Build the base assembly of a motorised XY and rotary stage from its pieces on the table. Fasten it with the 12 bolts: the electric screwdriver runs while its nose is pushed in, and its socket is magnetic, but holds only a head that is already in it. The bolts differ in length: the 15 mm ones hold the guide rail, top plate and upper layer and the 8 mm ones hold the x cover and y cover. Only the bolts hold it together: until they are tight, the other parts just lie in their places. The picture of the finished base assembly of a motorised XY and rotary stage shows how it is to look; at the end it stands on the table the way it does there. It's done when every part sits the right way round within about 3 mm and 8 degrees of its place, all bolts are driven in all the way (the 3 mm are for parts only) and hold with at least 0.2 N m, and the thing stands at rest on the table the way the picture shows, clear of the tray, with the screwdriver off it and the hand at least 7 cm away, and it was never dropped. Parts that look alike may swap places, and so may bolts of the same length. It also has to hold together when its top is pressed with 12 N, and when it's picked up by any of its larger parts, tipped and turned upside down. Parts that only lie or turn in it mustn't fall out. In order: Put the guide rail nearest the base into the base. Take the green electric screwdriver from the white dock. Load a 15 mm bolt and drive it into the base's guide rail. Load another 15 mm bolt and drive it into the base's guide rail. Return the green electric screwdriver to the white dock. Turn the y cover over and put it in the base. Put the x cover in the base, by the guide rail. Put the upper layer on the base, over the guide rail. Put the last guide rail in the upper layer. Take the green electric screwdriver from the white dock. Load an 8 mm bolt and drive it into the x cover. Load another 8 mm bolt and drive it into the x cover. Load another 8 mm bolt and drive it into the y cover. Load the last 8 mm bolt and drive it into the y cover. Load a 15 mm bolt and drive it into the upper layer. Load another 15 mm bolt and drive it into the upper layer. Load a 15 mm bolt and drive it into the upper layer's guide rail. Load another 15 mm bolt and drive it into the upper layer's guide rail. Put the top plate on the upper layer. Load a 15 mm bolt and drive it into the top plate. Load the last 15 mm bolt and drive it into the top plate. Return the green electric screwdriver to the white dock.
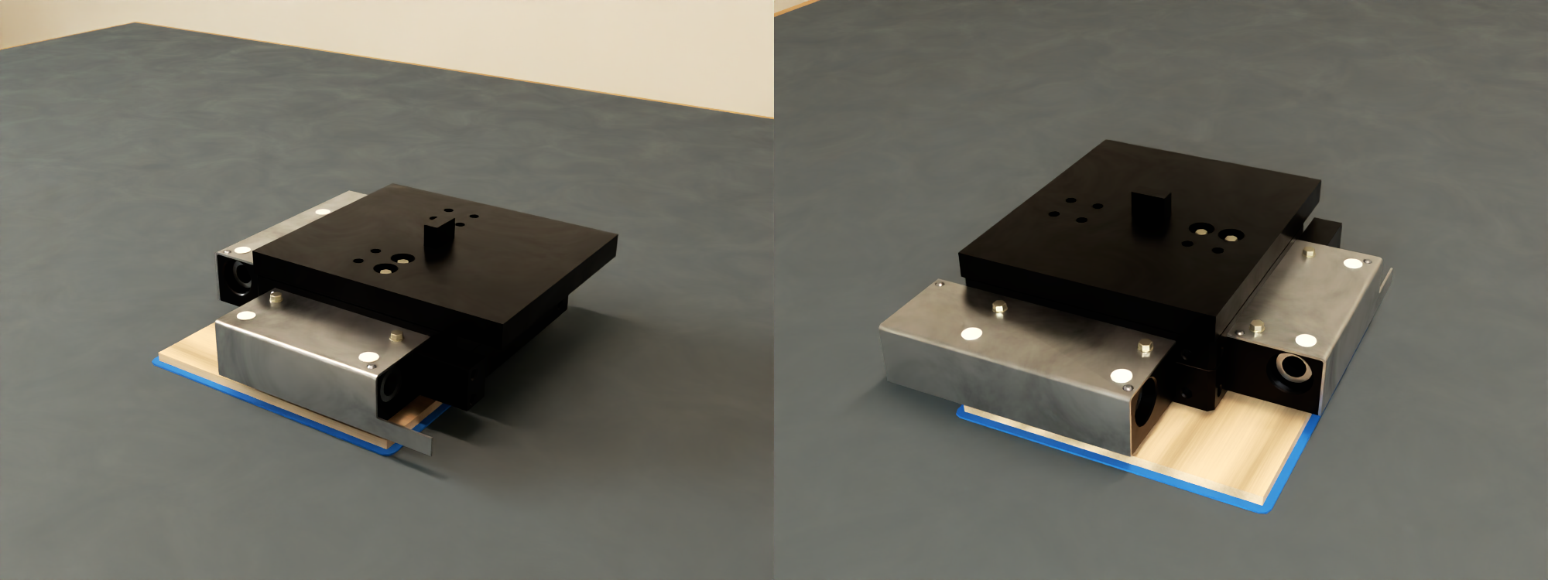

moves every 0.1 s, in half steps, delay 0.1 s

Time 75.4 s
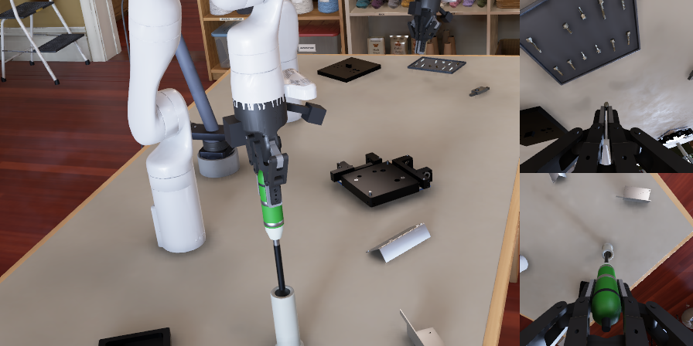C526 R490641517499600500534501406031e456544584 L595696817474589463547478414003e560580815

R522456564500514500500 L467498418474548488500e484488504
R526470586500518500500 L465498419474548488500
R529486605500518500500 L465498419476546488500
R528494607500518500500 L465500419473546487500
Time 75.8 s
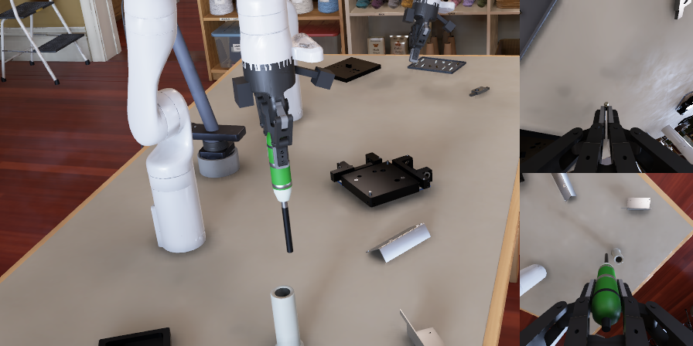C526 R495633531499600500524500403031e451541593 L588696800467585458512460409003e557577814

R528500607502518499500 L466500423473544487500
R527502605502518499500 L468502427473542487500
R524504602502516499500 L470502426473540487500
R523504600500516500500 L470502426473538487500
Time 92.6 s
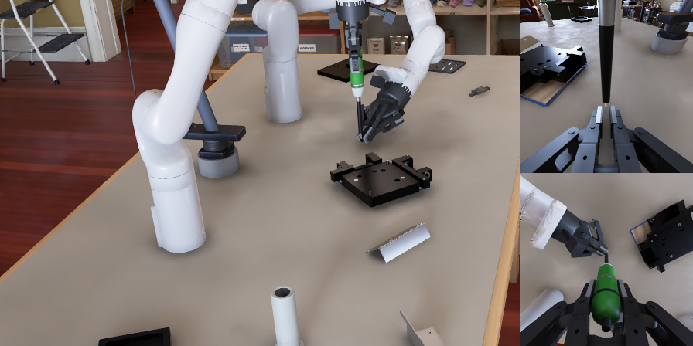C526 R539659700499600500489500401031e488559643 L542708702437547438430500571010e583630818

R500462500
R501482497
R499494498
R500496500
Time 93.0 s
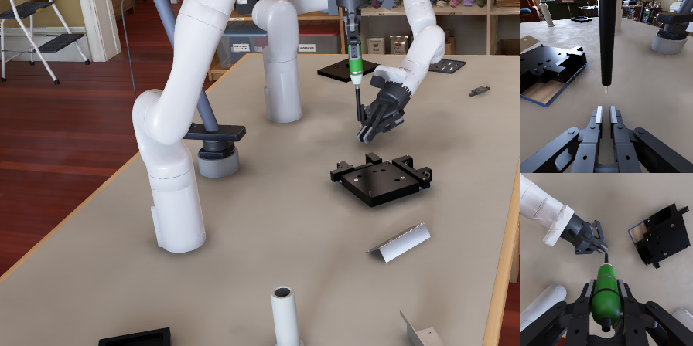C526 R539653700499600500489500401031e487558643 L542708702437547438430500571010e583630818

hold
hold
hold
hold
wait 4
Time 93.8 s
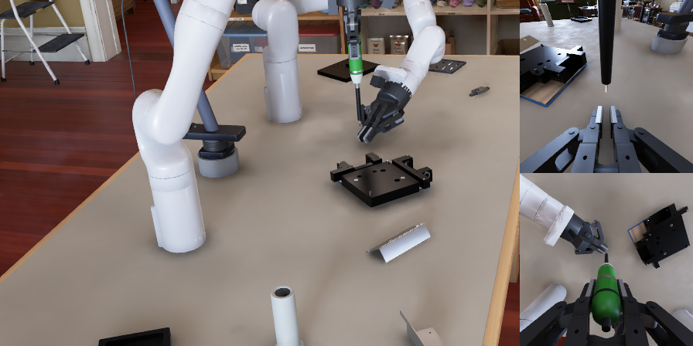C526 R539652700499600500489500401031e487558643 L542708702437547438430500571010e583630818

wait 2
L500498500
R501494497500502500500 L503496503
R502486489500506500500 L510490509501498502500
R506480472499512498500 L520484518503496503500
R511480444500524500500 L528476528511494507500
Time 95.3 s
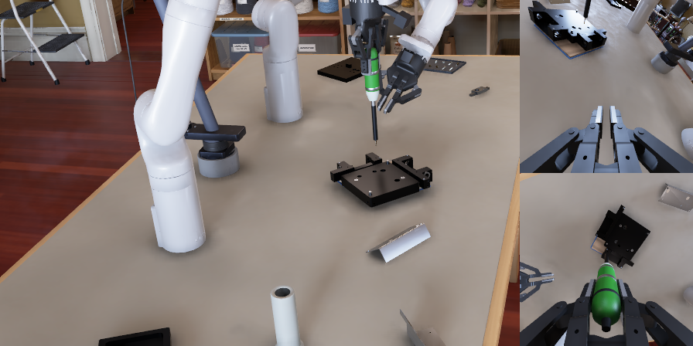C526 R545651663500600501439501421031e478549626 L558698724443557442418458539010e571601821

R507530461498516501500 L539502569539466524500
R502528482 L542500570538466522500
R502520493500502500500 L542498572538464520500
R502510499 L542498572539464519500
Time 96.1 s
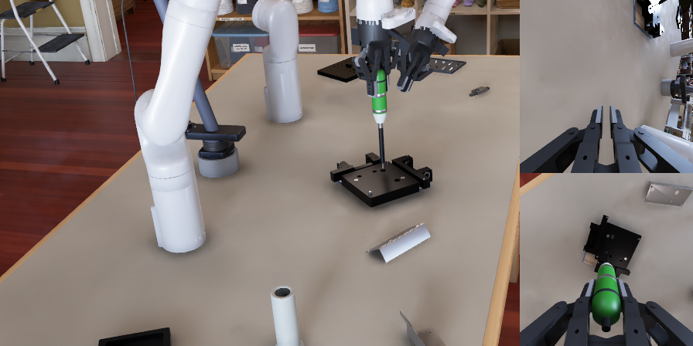C526 R546659653500600501429500430031e480549624 L576697756452572450438432461010e562581813

R500498500 L543498574534460517500
L540500572534458517500
L541498574534456515500
L539498575532456516500
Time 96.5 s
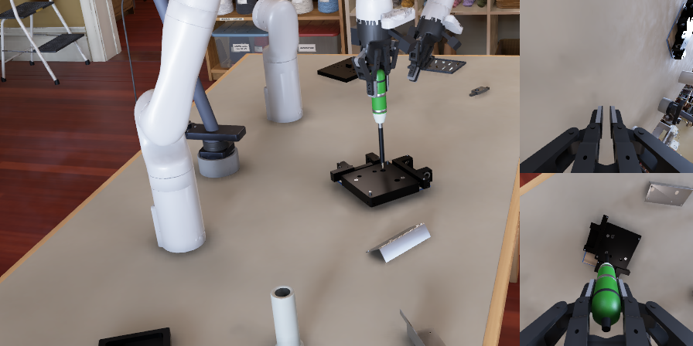C526 R546659653500600501429500430031e480549624 L584696771458579455463440429010e562578810

L540498572532456516500
L540500570531456514500
L542500572530454512500
L541498574530454512500
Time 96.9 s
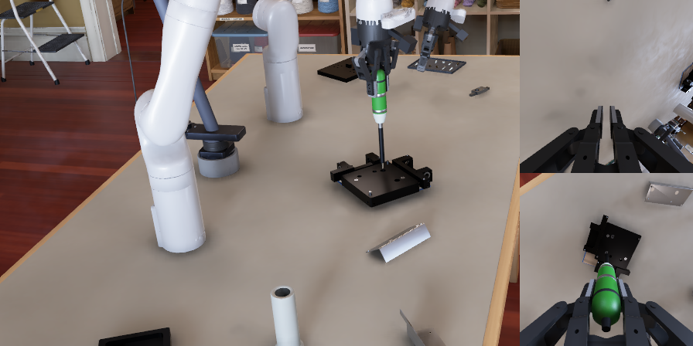C526 R546659653500600501429500430031e480549624 L592696784462583459492453412010e563578808

L540496572528452513500
L542496572528452511500
L542498572527452509500
L542502570527450509500
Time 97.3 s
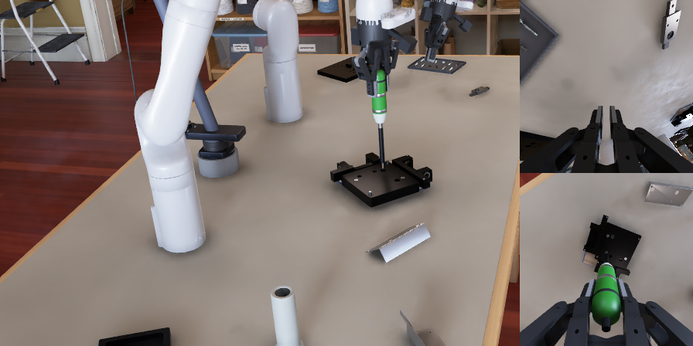C526 R546659653500600501429500430031e480549624 L600695800468588465527473408010e565579806

L537506569524450508500e511518507
L536514566522452507500
L532524561522454507500
L526534546517462504500
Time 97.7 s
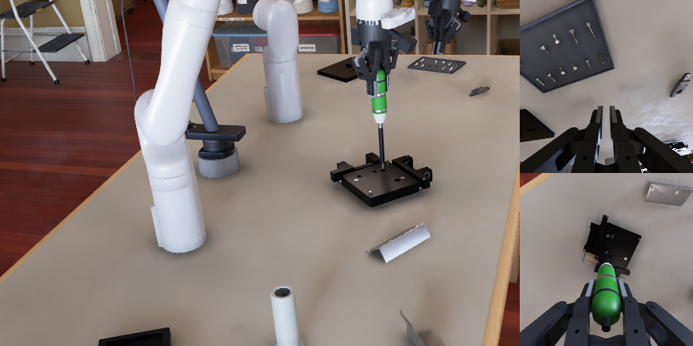C526 R546659653500600501429500430031e480549624 L609697816475592471563493423010e569585808

L518540532511472502500
L509540518507484502500
L505534507504494500500
L502526499
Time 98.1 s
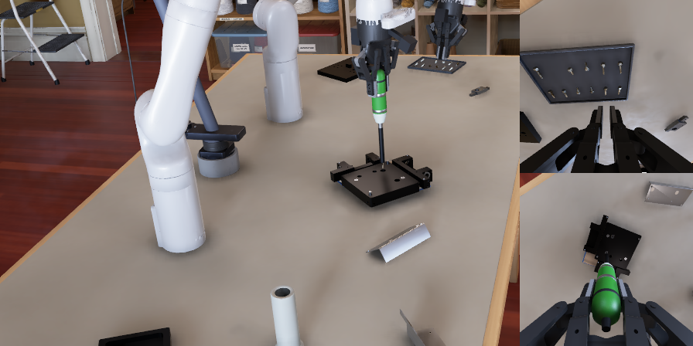C526 R546659653500600501429500430031e480549624 L612705822478594473576500435010e572590809

L498518501
L498510501
hold
hold
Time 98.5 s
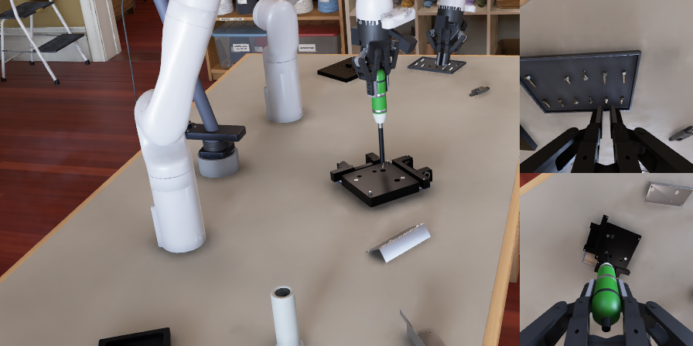C526 R546659653500600501429500430031e480549624 L612708822478594474576500435010e573591809

hold
L500500500
hold
hold
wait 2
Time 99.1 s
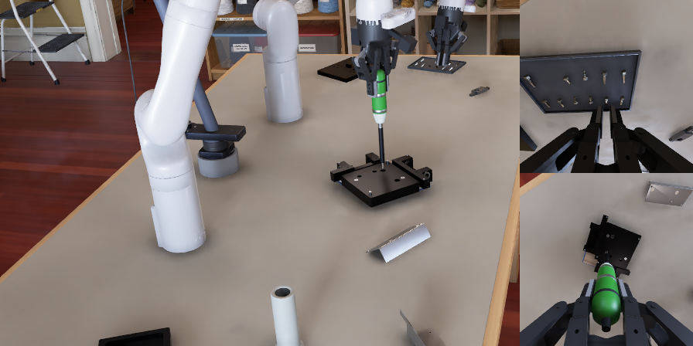C526 R546659653500600501429500430031e480549624 L612708822478594474576500435010e573591809

R500502500
R499506498
R499510498
R499510498
R500508500
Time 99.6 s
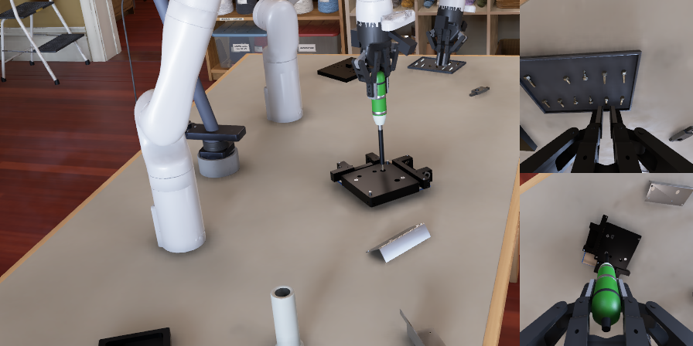C526 R546660653500600501429500430031e480549624 L612708822478594474576500435010e573591809

R500508500
R500506500
R499506498
R500504500
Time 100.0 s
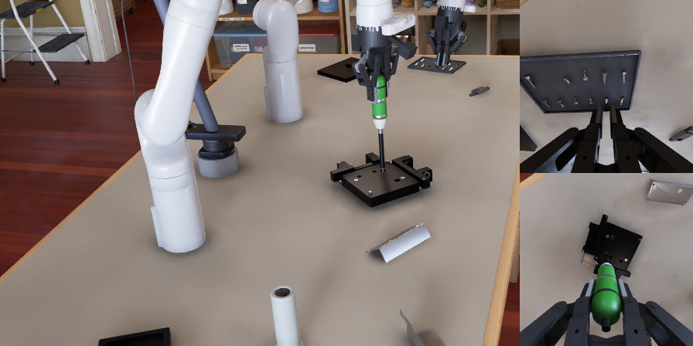C526 R546662653500600501429500430031e481550624 L612708822478594474576500435010e573591809

R500504500
R500504500
R500504500
hold
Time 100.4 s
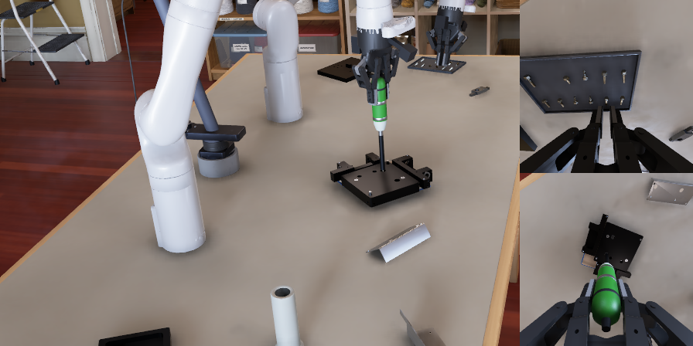C526 R546663653500600501429500430031e481550624 L612708822478594474576500435010e573591809

hold
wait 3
R500500500
R500506500
R500512500
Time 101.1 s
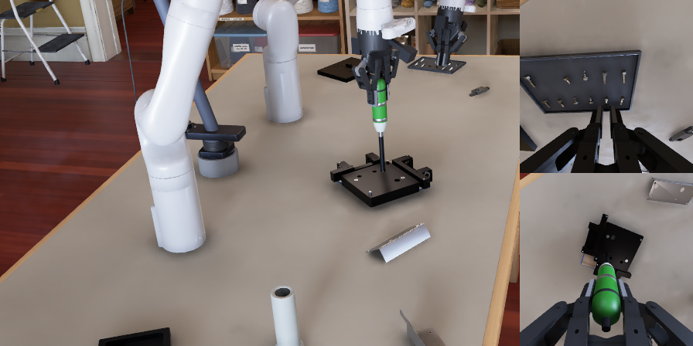C526 R546664653500600501429500430031e482550624 L612708822478594474576500435010e573591809

R500514500
R499516498
R499516498
R499514498
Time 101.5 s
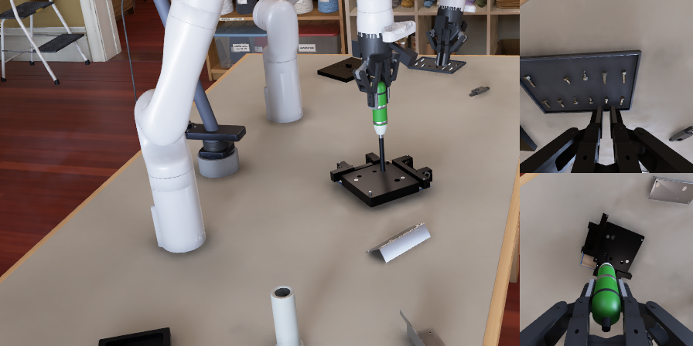C526 R546666653500600501429500430031e482550624 L612708822478594474576500435010e573591809

hold
R500514500
hold
hold
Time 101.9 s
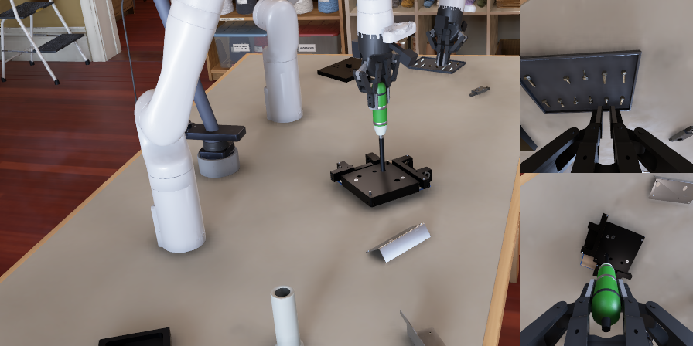C526 R546666653499600501429500430031e482550625 L612708822478594474576500435010e573591809

hold
hold
hold
R499514498
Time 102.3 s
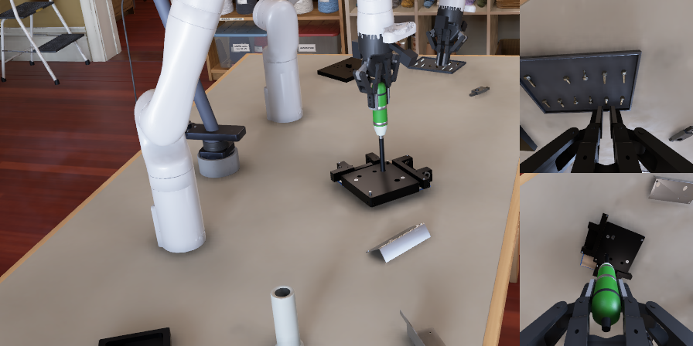C526 R546666653499600501429500430031e482550625 L612708822478594474576500435010e573591809

hold
R499516498 L500504500
L499508498
L499510498
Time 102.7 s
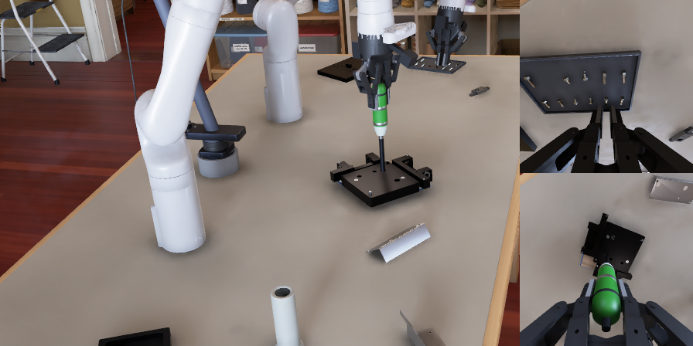C526 R546666653499600501429500430031e483550625 L612708822478594474576500435010e573591809

L500508500
R499516498 L500506500
L500506500
R499516498 L499506498
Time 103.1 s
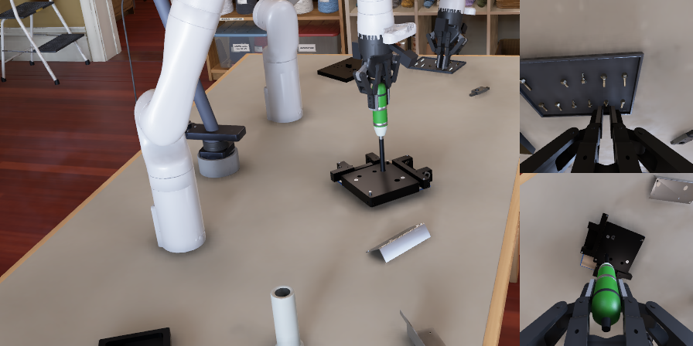C526 R546666653499600501429500430031e483551625 L612710822478594474576500435010e573592809

L499504498
hold
R499516498
hold
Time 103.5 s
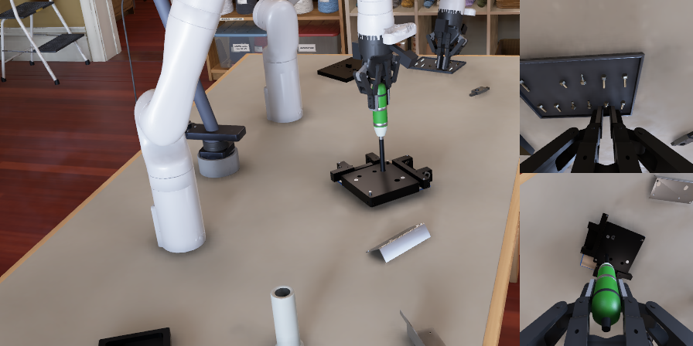C526 R546667653499600501429500430031e483551625 L612711822478594474576500435010e573592809

R499516498
hold
L499502498500500500495
R499516498 L499502498500500500495
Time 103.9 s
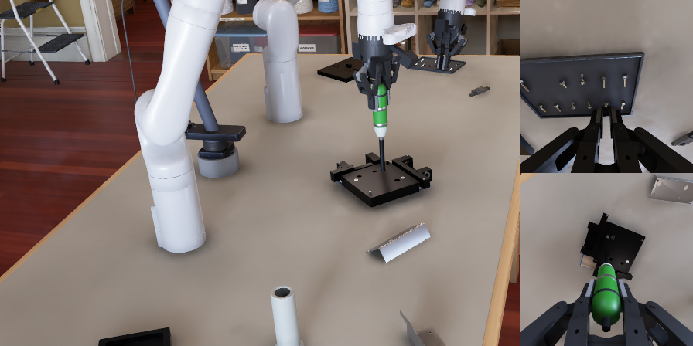C526 R546667653499600501429500430031e483551625 L612711822478594474576500435010e573592809

L500502500500500500495
R499516498 L500502500500500500494
hold
R499516498
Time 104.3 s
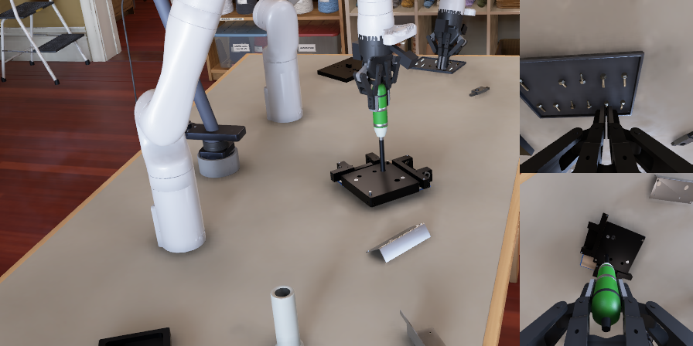C526 R546667653499600501429500430031e483551625 L612711821478594474576500435003e573592809

hold
R497518499
hold
hold
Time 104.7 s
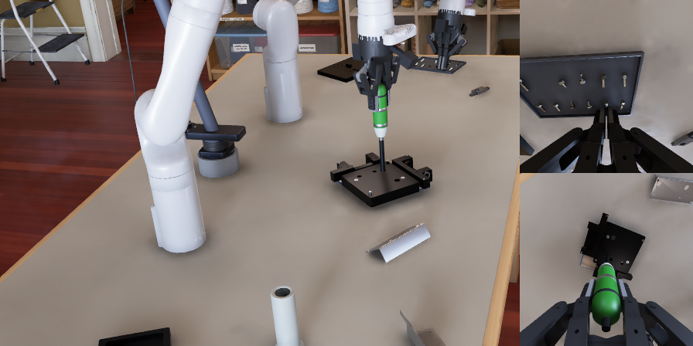C526 R546667653500600501429500430031e483551625 L612711821478594474576500435002e573592809

R499516498
hold
R499518498
hold
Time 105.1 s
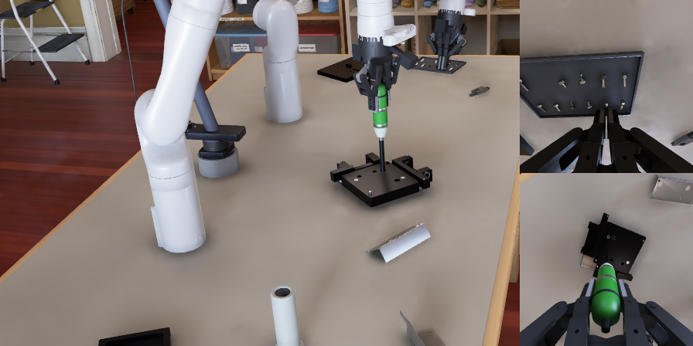C526 R547667653500600501430501429031e483551625 L612711821478594474576500435002e573592809

hold
hold
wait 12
L498498501
L498492501
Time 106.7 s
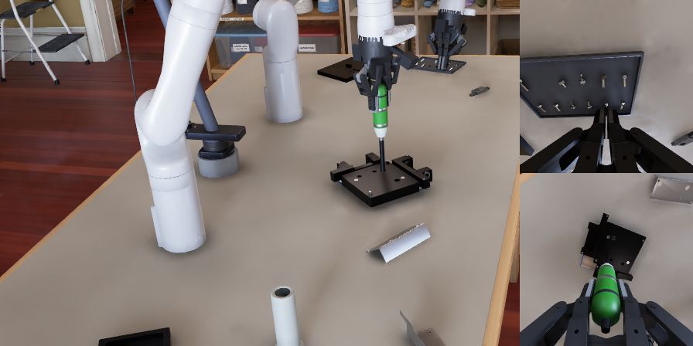C526 R547667653500600501429500430031e483551625 L612711821478594474576500435002e573592809

L498482501
R497516499 L500468500499502498500
R497514499 L497454493497508499500
R497508499 L491450482493516498500
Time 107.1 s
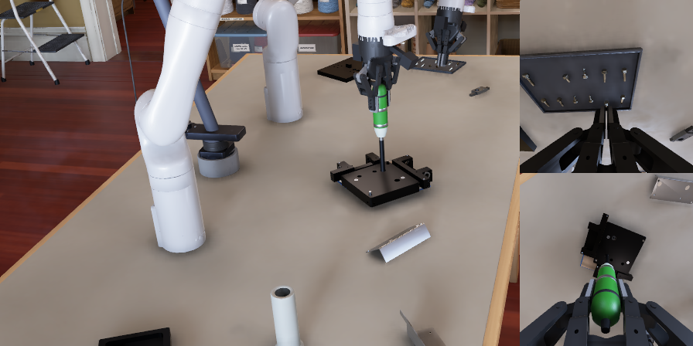C526 R547667653500600501429500430031e483551625 L612706821478594474575499434002e571588808

R497496499 L481452467489528498500
R497480499 L471462453483538496500
R497466499 L464476439479546495500
R499448503 L461488431476550494500
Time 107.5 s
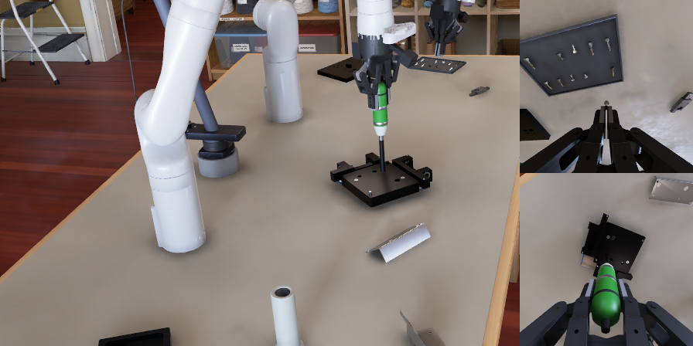C526 R546666653500600501429501430031e482550624 L608698815475593471562492422002e568583807

R500450511 L460498428476550492500
R496464519 L460500428473548491500
R495472527 L459500426473548491500
R496476534 L457500426473548491500
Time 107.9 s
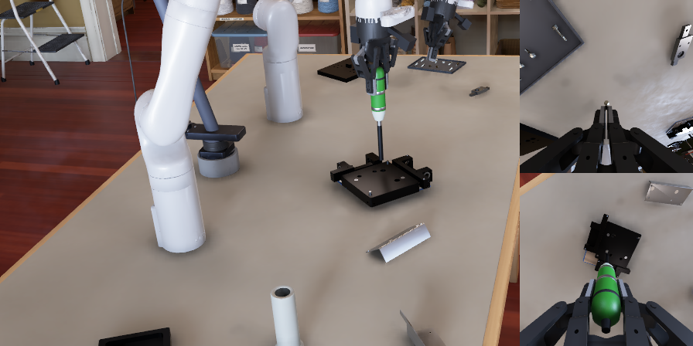C526 R546656655500600501429500430031e479549625 L599696798468588465526472407002e564578806

R494482534 L459498426472546489500
R496484536 L458500428472546489500
R495488536 L458498430470546488500e487498516
R497490537 L458500428469546486500
